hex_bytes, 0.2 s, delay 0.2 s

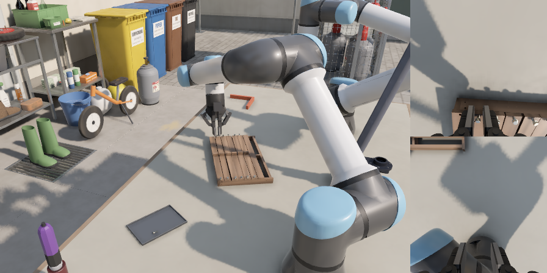R 382 431 1331, 1 100 0, -8 0 100, 30. L 38 644 1270, 4 95 -30, 99 0 16, 10. Camera 1454, -1 47 88, 100 2 0

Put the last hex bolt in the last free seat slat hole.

800800800800800800A606DC77B741803839839E0B
